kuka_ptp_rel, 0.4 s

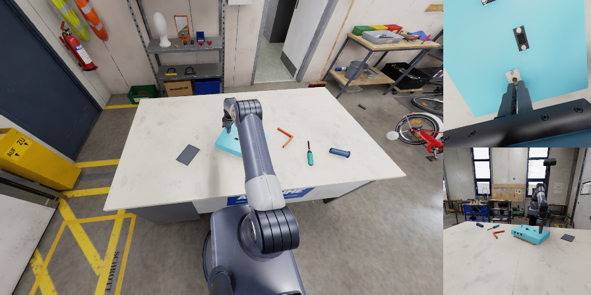R joints -2 78 38 0 64 -56, 699 25 83, -1 0 -100, -85 53 1, 6. Torso joints 586. Base. Head -6 54. Camera 15 146 843, 58 -6 -81, -10 -99 0

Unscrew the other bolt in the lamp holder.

PTP_REL {A1 -0.06, A2 0.00, A3 -0.03, A4 -0.25, A5 0.15, A6 -43.49}
GRIP(0.0)
